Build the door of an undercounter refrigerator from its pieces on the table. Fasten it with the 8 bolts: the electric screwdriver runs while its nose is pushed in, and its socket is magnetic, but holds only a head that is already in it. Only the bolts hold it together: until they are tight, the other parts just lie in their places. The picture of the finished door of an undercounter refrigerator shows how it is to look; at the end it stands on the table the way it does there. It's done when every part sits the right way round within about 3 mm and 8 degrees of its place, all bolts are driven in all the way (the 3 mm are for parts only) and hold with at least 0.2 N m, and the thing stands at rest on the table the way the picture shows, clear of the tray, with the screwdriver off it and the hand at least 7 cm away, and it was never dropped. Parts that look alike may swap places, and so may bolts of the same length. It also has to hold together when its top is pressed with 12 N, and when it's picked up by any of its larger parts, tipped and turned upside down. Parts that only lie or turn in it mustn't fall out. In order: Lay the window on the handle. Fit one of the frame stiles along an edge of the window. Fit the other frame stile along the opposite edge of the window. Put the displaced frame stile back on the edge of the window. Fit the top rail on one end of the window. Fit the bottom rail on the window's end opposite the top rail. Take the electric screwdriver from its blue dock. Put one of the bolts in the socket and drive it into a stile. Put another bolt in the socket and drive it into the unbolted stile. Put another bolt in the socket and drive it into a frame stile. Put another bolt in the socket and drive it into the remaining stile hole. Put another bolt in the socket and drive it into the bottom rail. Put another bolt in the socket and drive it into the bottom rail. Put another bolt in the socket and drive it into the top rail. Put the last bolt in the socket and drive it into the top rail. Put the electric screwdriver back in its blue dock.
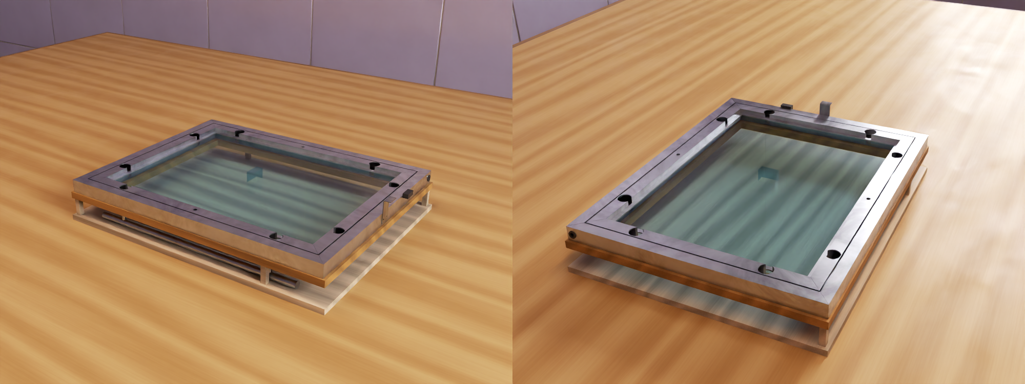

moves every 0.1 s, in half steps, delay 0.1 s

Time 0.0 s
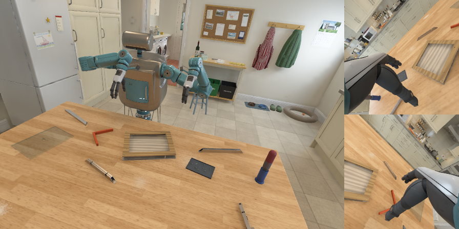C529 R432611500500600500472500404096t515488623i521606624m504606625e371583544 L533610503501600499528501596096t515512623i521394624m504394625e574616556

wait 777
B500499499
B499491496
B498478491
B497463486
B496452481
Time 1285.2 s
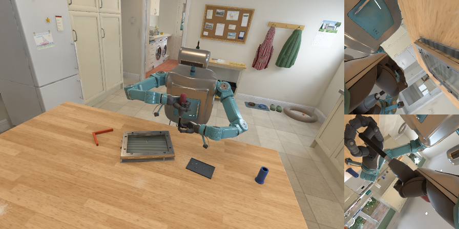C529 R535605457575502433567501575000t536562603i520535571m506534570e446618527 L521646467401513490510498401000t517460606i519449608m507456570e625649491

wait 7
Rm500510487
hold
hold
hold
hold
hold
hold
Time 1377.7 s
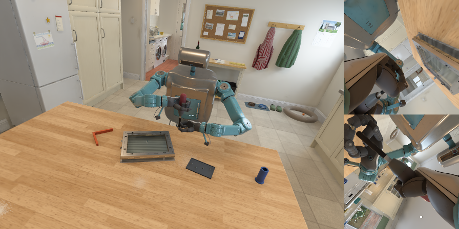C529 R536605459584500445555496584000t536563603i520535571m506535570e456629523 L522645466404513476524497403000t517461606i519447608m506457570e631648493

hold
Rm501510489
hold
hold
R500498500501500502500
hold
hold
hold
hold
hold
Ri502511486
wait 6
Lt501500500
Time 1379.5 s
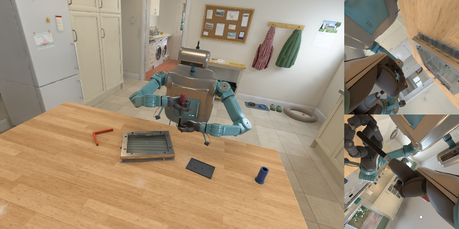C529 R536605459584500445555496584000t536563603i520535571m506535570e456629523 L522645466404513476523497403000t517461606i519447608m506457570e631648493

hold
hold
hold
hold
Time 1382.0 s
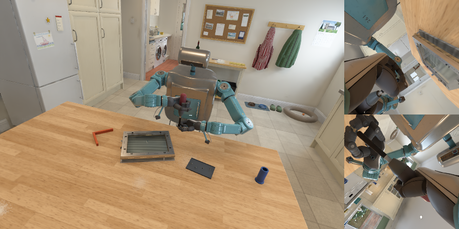C529 R536605459584500445555496584000t536563603i520535571m505534570e456628523 L522644466406514468532499405000t517460606i519447608m506457570e634648494

L500494500
Ri502511485
L500496500
hold
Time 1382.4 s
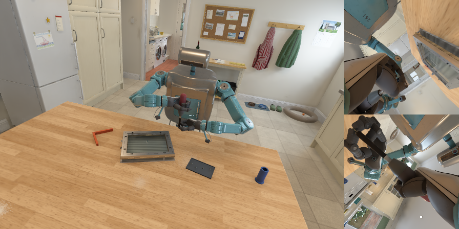C529 R536605459584500445555496584000t535563603i519535571m505534570e456629523 L522643466406514468532499405000t517460606i519447608m506457570e635647494

L500496500
L500496500
L500496500
L500496500
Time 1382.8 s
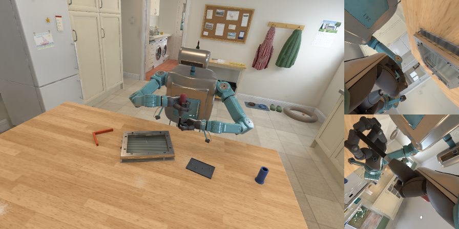C529 R536605459584500445555497584000t535563603i519535571m505534570e456628523 L522643466406513468532499405000t517461606i519447608m506457570e635647493

hold
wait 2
L500500500
L500504500
L500510500
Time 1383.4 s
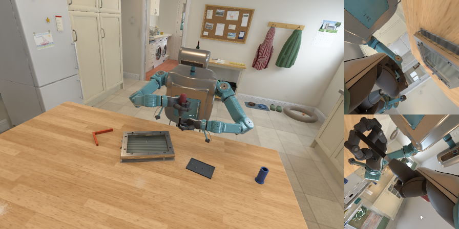C529 R536605459584500445555497584000t535563603i519535571m505534570e456628523 L522643466406513468532499405000t517461606i519447608m506457570e635647493

L501516502
L501516502
L500512500t501499499i500501500
L500508500i500501500
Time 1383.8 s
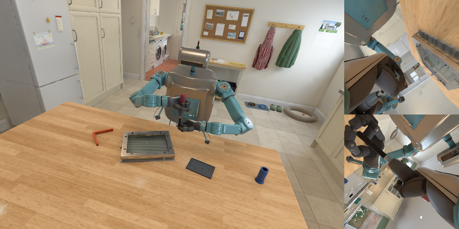C529 R536605459584500445555497584000t535563603i519535571m505534570e456629523 L522645466406513468532499405000t517460606i519448607m506457570e634649494

hold
hold
Ri503511485
hold
hold
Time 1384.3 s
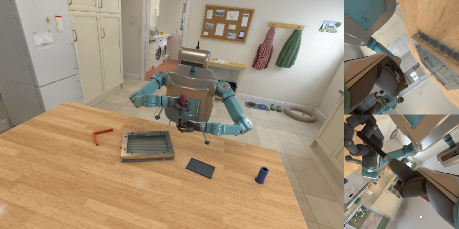C529 R536605459584500445555496584000t536563603i520535571m505534570e456629523 L522646466406513468532499405000t518460606i519448607m506457570e634649495

Ri502511485
hold
hold
hold
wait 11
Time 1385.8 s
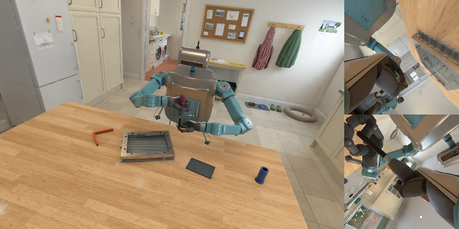C529 R536605459584500445555496584000t536563603i520535571m505534570e456629523 L522646466406513468532499405000t518460606i519448607m506457570e634649495

hold
Ri501511485
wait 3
Ri502511485
hold
hold
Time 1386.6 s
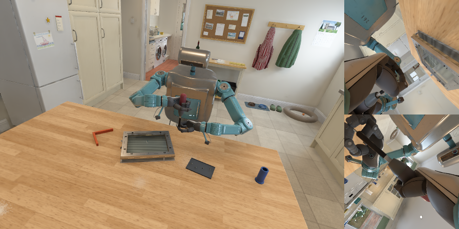C529 R536605459584500445555496584000t535563603i519535571m505534570e456629523 L522646466406513468532499405000t518460606i519448607m506457570e634649495

hold
Rm501510490
hold
hold
hold
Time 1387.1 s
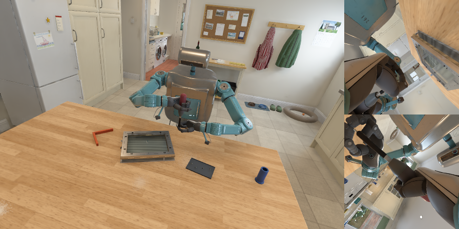C529 R536605459584500445555496584000t535563603i520535571m506535570e456629523 L522646466406513468532499405000t518460606i519448607m506457570e634649495

Rm500510489
hold
hold
hold
Ri502511485
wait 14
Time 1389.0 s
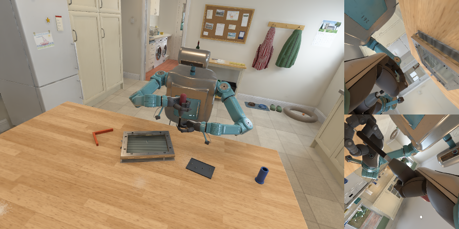C529 R536605459584500445555496584000t535563603i520535571m506535570e456629523 L522646466406513468532499405000t518460606i519448607m506457570e634649495

Rm500510488
hold
hold
hold
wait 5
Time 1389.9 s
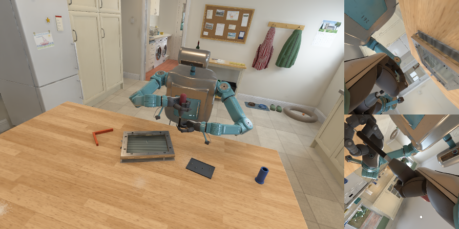C529 R536605459584500445555496584000t535563603i520535571m506534570e456629523 L522646466406513468532499405000t518460606i519448607m506457570e634649495

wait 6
Rm499510489
hold
hold
Rm500510489
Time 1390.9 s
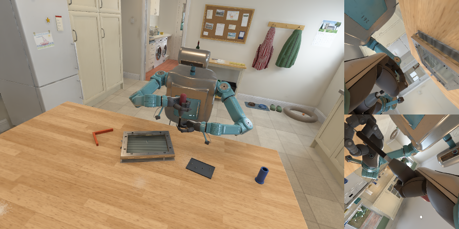C529 R536605459584500445555496584000t535563603i520535571m505535570e456629523 L522646466406513468532499405000t518460606i519448607m506457570e634649495

hold
hold
Ri503511485
Rm501510489
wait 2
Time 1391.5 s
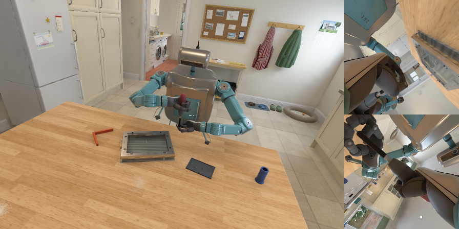C529 R536605459584500445555496584000t536563603i520535571m506534570e456629523 L522646466406513468532499405000t518460606i519448607m506457570e634649495

hold
Ri502511485
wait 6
Ri501511485
hold
Rm499510489
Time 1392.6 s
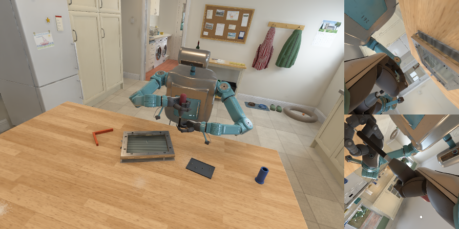C529 R536605459584500445555496584000t536563603i519535571m506535570e456629523 L522646466406513468532499405000t518460606i519448607m506457570e634649495

hold
hold
Rm500510489
hold
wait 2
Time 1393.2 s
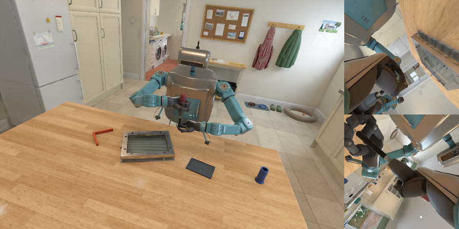C529 R536605459584500445555496584000t535563603i519535571m505535570e456629523 L522646466406513468532499405000t518460606i519448607m506457570e634649495

Rm501510489
Ri502511485
hold
hold
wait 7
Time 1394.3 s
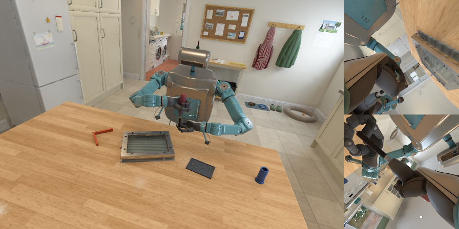C529 R536605459584500445555496584000t535563603i520535571m506535570e456629523 L522646466406513468532499405000t518460606i519448607m506457570e634649495

Ri503511485
hold
Rm500510489
hold
hold
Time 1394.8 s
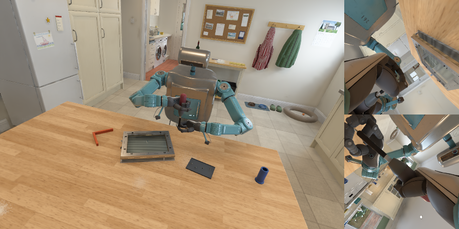C529 R536605459584500445555496584000t536563603i520535571m506534570e456629523 L522646466406513468532499405000t518460606i519448607m506457570e634649495

hold
Ri502511485
hold
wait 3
Ri501511484
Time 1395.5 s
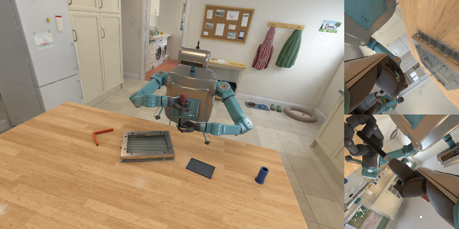C529 R536605459584500445555496584000t536563603i520535571m506535570e456629523 L522646466406513468532499405000t518460606i519448607m506457570e634649495

hold
hold
Ri502511485
hold
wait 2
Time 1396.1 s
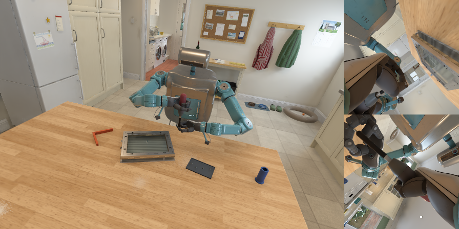C529 R536605459584500445555496584000t535563603i520535570m505534570e456629523 L522646466406513468532499405000t518460606i519448607m506457570e634649495

hold
hold
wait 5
L502502499502500499500
R497498503 L502504499503498497500t500502500i500498500m500500501
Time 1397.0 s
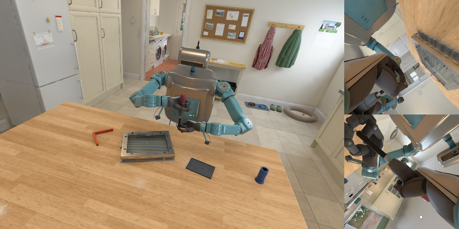C529 R536605459584500445555496584000t535563603i520535570m505534570e456629523 L522646466406514468532499405000t518460606i519448607m506457570e634649495

R493498509 L502508499506496494500t500505501i499494500m500500502
R482506521 L504514501512494487500t500507501i499492500e510480492
R471516532 L504520501517494481500t500505500m500500502
R459530545501498502500 L506524500521492475500t500503500m500500502
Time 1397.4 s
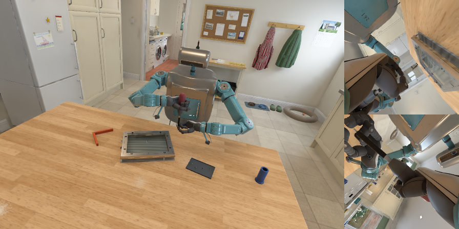C529 R534606462583500445555497583000t535563603i520535570m505534570e451631526 L523649466409522466535503406001t518465607i518442607m506457572e636646493

R449542554501496502500 L506528500522490473500m500500502
R446550562 L505532502524490472500
R445554565502496499500 L505532502524490472500
R444556563 L506532500524488472500
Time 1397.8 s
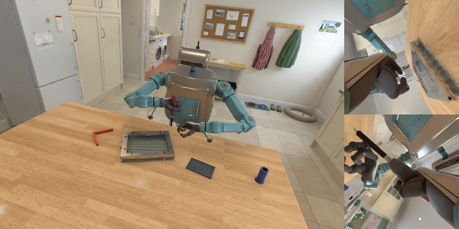C529 R523616474584500446554497584000t535563603i520535570m505535570e441639539 L524656466417545466543511410003t518467606i518440608m507457574e637641491

R446554558501496502500 L508530497525488474500
R456556550 L508526497523486475500
R467554539501496502500 L507524495521484475500e497472486
R480546526 L510522492522480477500
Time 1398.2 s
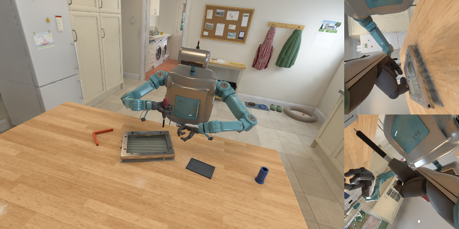C529 R512629486585500448552496585000t535563603i520535570m505535570e434645552 L527664465433567468556517419003t518467606i518440608m507457574e636636488

R490534514 L511518490520478478500
R498522505 L514516491518476479500
R501514502 L513514489518474479500
L511514490519474481500
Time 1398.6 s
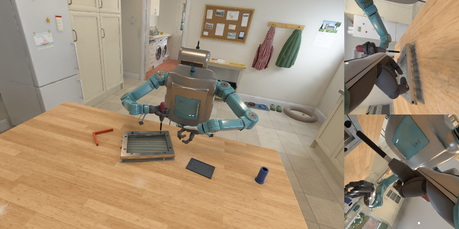C529 R511634488586500448552496586000t535563603i520535570m505535570e434647555 L530668463448579468570518431003t518467606i518440608m507457574e636631486

L511514490519474481500
L511514490519474481500
L513514489519474481500e492474490
L512512487517472481500
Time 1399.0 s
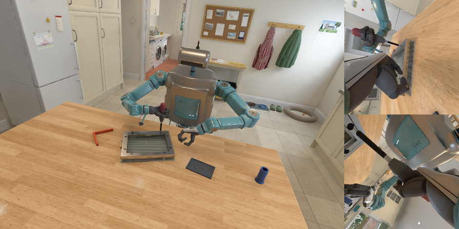C529 R511635488586500448552496586000t535563603i520535570m505535570e434647555 L534672461466590471584515448003t518467606i518440608m507457574e635626485

L512510487515470484500
L510506488514470486500
L510504486513468489500
L509500484511466490500
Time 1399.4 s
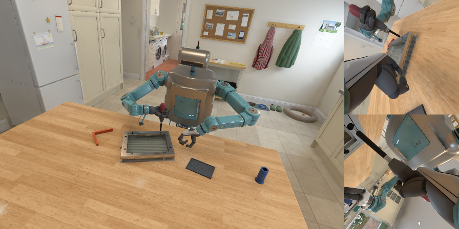C529 R511635488586500448552496586000t535563603i520535570m505535570e434647555 L537674459483595476595509469003t518467606i518440608m507457574e634623483

Ri503511486 L511500483512464491500
L511498483510464492500
L511498483510464492500
L509500484510464492500
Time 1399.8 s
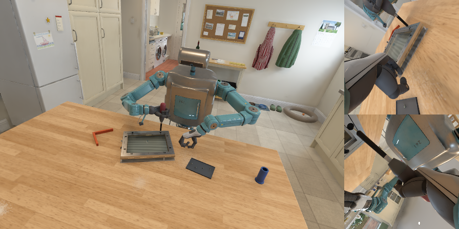C529 R511635488586500448552496586000t536563603i520535571m506535570e434647555 L540674456494598481600505496003t518467606i518440608m507457574e633620483

L508500482510466492500e490484495
L508500482510466492500
Ri502511485 L508498482510464492500
L510500481509464495500
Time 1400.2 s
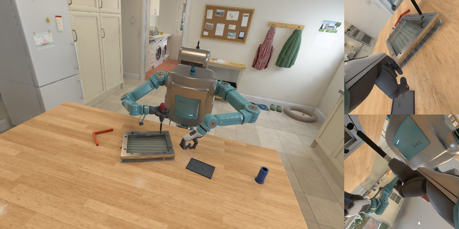C529 R511635488586500448552496586000t536563603i520535571m506535570e434647555 L542674453504599488598499521003t518467606i518440608m507457574e631618482

R500500500 L510500481506464498500
L508498482504464501500
L506498481503464503500
Ri501511485 L505500479501462504500
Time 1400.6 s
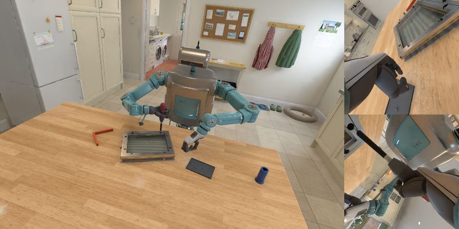C529 R511635488586500448552496586000t536563603i520535570m506535570e434647555 L544674448507600495587496550003t518467606i518440608m507457574e631618482

L507500478499462504500
L505500479499462504500
L505500479500464506500e495498498
L507500478500464506500
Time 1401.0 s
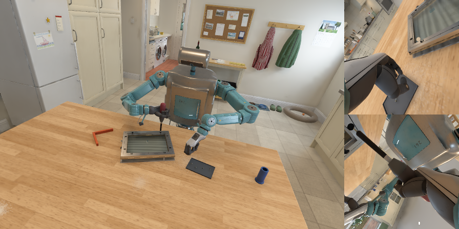C529 R511635488586500448552496586000t535563603i519535570m505535570e434647555 L545674445505600496572499569003t518467606i518440608m507457574e630619482

L507500478499462504500
L506502481501462504500
L506502481501466504500
L505510483501472504500
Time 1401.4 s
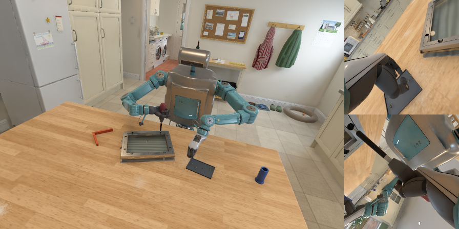C529 R511635488586500448552496586000t535563603i519535570m505535570e434647555 L546674440502600498551500586003t518467606i518440608m507457574e628620481

L504518488499478503500
L504524492499484503500
L502522495500492500500
L502520499
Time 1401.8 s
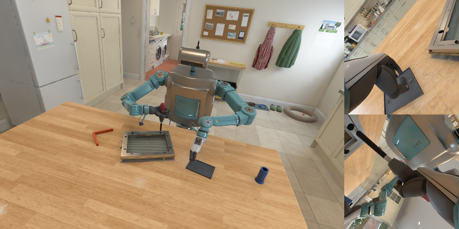C529 R511635488586500448552496586000t535563603i519535570m505535570e434647555 L547678438500600498538501593003t518467606i518440608m507457574e626622481

Ri502511486 L500514500500500500500
hold
hold
hold
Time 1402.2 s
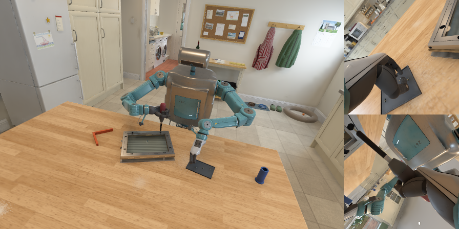C529 R511635488586500448552496586000t535563603i520535571m505535570e434647555 L547680438500600499537501593003t518467606i518440608m507457574e626623481

hold
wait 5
Rm499510489
hold
hold
